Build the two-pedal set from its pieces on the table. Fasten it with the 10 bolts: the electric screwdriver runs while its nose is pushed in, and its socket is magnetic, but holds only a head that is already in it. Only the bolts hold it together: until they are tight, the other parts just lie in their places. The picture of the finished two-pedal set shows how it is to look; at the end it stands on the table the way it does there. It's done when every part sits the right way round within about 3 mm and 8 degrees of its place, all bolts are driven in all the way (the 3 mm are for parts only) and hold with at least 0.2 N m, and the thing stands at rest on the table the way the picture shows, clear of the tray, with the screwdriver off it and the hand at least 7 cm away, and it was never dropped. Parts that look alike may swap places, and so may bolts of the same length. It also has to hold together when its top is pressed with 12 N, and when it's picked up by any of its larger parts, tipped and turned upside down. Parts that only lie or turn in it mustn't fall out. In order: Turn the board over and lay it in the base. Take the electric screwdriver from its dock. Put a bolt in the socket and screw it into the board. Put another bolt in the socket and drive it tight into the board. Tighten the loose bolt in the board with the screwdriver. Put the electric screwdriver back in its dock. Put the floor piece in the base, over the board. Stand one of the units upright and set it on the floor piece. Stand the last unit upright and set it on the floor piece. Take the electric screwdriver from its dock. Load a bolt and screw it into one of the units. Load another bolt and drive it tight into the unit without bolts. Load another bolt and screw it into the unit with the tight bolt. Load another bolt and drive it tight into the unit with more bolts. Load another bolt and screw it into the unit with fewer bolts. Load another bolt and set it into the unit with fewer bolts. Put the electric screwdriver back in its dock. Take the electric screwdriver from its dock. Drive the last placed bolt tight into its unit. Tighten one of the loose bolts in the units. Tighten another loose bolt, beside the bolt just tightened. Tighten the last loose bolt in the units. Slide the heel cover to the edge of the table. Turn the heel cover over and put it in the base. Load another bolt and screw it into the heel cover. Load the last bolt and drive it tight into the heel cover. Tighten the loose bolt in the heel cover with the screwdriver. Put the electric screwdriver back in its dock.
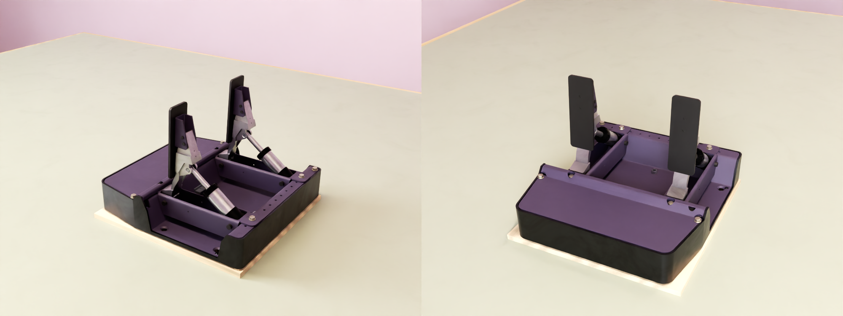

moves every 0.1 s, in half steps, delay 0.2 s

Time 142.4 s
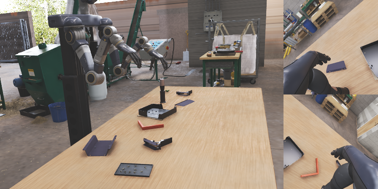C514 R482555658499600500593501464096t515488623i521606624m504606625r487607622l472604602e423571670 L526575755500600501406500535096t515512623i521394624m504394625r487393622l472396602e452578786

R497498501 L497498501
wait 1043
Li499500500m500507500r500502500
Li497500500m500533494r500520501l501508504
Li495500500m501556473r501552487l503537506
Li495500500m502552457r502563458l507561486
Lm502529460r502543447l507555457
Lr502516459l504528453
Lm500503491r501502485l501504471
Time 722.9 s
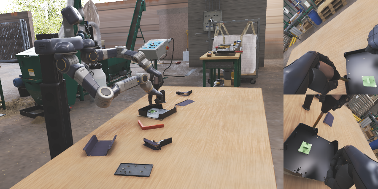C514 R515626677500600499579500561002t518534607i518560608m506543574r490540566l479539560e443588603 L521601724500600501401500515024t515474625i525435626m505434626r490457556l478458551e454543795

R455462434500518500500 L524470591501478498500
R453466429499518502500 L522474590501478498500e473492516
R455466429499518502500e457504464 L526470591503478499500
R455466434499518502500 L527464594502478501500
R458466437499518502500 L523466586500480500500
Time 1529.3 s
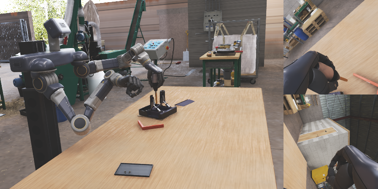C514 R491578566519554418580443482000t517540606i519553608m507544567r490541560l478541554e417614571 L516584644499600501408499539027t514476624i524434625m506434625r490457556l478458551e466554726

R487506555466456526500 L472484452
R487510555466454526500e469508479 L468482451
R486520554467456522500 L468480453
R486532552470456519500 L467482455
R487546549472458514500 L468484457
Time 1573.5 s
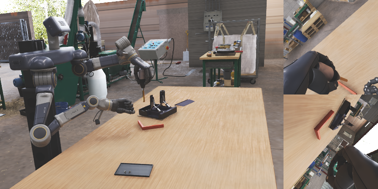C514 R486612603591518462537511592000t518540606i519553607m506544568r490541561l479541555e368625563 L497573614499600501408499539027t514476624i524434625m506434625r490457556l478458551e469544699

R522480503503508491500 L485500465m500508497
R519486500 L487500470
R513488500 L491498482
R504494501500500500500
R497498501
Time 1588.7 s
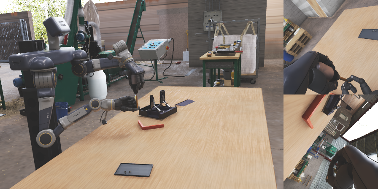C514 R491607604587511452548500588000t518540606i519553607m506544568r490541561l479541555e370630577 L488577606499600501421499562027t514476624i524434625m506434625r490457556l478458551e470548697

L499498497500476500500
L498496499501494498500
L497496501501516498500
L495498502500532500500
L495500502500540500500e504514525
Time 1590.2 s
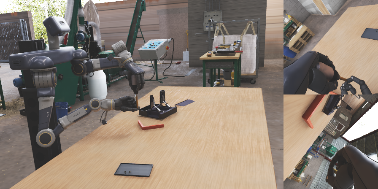C514 R491607604587511452548500588000t518540606i519553607m506544568r490541561l479541555e370630577 L488577605500600501422499562027t514475624i524434625m506434625r490457556l478458551e470549697

L497482501
L499482502
Rt500501500i500499500 L504484501
L511484499
L496500501
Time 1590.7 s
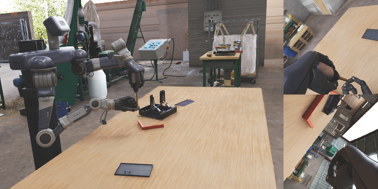C514 R491607604587511452548500588000t518541606i519552607m506544568r490541561l479541555e370630577 L489574605500600501421499562027t514475624i524434625m506434625r490457556l478458551e470547696

Rt500501499
L492502504
hold
hold
hold
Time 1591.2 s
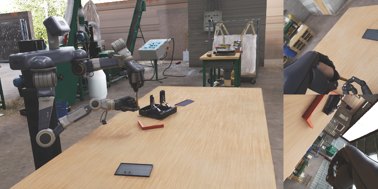C514 R491607604587511452548500588000t518541606i519552607m506544568r490541561l479541555e370630577 L489574605500600501421499562027t514476624i524434625m506434625r490457556l478458551e470548696

hold
hold
L500494500
L513486498
L528476497
L522480497
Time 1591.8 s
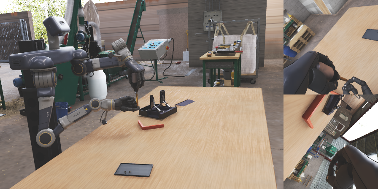C514 R491607604587511452548500588000t518541606i519552607m506544568r490541561l479541555e370630577 L489574605500600501421499562027t514476624i524434625m506434625r490457556l478458551e470548696

L507490498i498510497
hold
hold
hold
hold
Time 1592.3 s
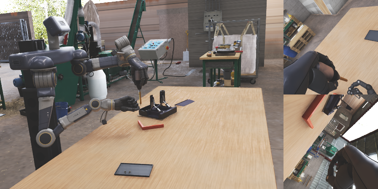C514 R491607604587511452548500588000t518541606i519552607m506544568r490541561l479541555e370630577 L493571604500600501421499562027t514476624i524434625m506434625r490457556l478458551e469546694

hold
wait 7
Lt501480494
hold
hold
hold
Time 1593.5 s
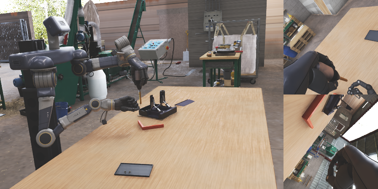C514 R491607604587511452548500588000t518541606i519552607m506544568r490541561l479541555e370630577 L493571604500600501421499562027t514475624i524434625m506434625r490457556l478458551e469546695

Lm501509496
hold
hold
hold
Lm499509497
hold
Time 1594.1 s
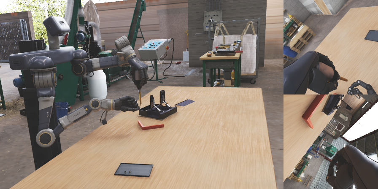C514 R491607604587511452548500588000t518541606i519552607m506544568r490541561l479541555e370630577 L493571604500600501421499562027t514476624i524434625m507434625r490457556l478458551e469546695

hold
hold
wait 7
Lt502480495
hold
hold
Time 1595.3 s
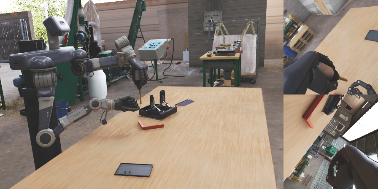C514 R491607604587511452548500588000t518541606i519552607m506544568r490541561l479541555e370630577 L493571604500600501421499562027t514475624i524434625m506434625r490457556l478458551e469546695

hold
Lt502480494
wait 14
Rt500502499i500498499 L497496503
R491492495506504502500t501505498i501495498 L502488518500494500500
R483482488511508504500t501509495i502492495m500500499r500500498l500500499 L508480537500488500500
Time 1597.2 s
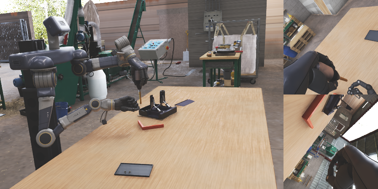C514 R491607604587511452548500588000t518541606i519552607m506544568r490541561l479541555e370630577 L493571604500600501421499562027t514475624i524434625m506434625r490457556l478458551e469546695

R473470480518514508500t501510494i502491495m500500497r500500497l500500498 L513468561500480500500e498482542
R467464474524518510500t501511494 L518460582500474500500
R464462471526520511500m500500497r500501498l500501498 L522464594500470500500i498510498
R466464469526520511500m500501498r499501498l500501498 L522472596500468500500e491484563
R466466469528520512500i502491494 L523484599502468501500t503480494
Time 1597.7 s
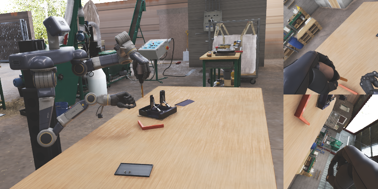C514 R484600598579526445560489580000t518542606i519551607m506544565r490542558l479541553e370631583 L498564622500600500411499545027t514475624i524434625m506433625r490457556l478458551e469543706

R465466467530522512500i502490494m500501499r499501498 L524492601502466501500
R462468464529522514500r500501499 L524498601500466500500e486500565
R460470463531524515500 L525504600500466500500
R459472465531524513500m500500499 L526508598502466501500e480504557
R461476465530522512500t502511493 L526510596502466501500
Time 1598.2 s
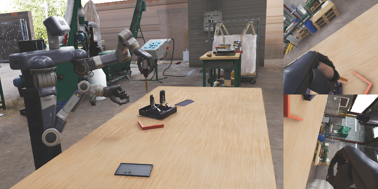C514 R474592588562552441576478561000t518542606i520551607m506545563r490543556l478542551e381627574 L505563649499600500401499514027t515476624i523434626m506434625r490457556l478458551e465542725

R464478464527522514500 L526510598500466500500t501480495e477506555
R464476462527522514500 L524510601500468500500
R462478464529522514500t501511493 L522516603502468501500
R464480464529522514500 L522522601502466501500t502480494e473516548
R464484462529522514500 L524528597500466500500
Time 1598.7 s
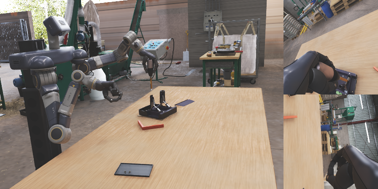C514 R464587579543574448589474537000t518542606i520551607m506545562r490543556l478542551e395620564 L512567677499600500401499483027t514476624i523434626m506434625r490457556l478458551e458545740

R464486462530522512500 L523534593500468500500e473520541
R464484462530522512500e514458454 L519540585501472498500
R463484460529522514500e480430406 L517546580501474498500
R460488457531524515500e452422394 L518552578502472501500
R460492457531524515500e441436418 L518556576502472501500
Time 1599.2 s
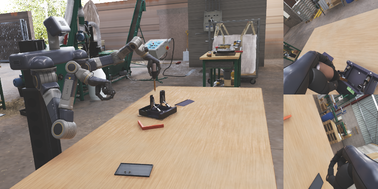C514 R455584570526589462597478514000t518542606i520551607m506545562r490543556l478542551e401613556 L517576699499600499409499458027t514476624i523434626m506434625r490457556l478458551e452549749

R465494460530520512500e445454445 L513556561500478500500
R467496465528520512500e448466461 L507550542501486498500
R466498465528520512500e450474472 L502548524501492498500
R464500462528520512500e446478479 L501550509
R469500466524516510500e447480482 L498544499500498500500
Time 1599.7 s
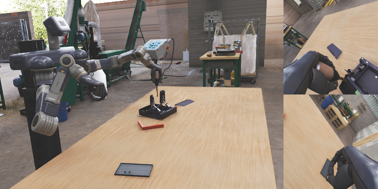C514 R444583559506599487599492487000t518542606i520551607m506545562r490543556l478542551e384596535 L521593716499600499420499441027t514475624i523434626m506434625r490457556l478458551e446559756

R476500473518512508500e454482486 L497528497
R482500483511508506500 L499514497t501480495
R491500495504504501500
hold
Lt502480494
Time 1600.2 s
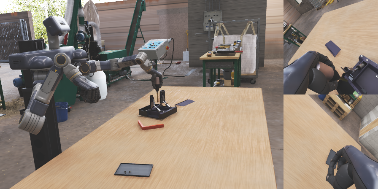C514 R439583554499600501597501477000t518542606i520551607m506545562r490543556l478542551e375593532 L522601716499600499420499440027t514476624i523434626m506434625r490457556l478458551e445563756

hold
hold
hold
hold
hold
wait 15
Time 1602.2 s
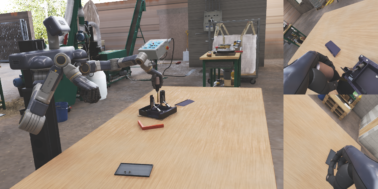C514 R439583554499600500597501477000t518542606i520551607m506545562r490543556l478542551e375593532 L522601716499600499420499440027t514475624i523434626m506434625r490457556l478458551e446563756

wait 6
Li499510497
hold
hold
Li498510497
hold
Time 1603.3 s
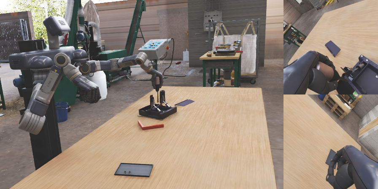C514 R439583554499600500597501477000t518542606i520551607m506545562r490543556l478542551e375593532 L522601716499600499420499440027t514476624i524434625m506434625r490457556l478458551e446563756

hold
hold
hold
hold
hold
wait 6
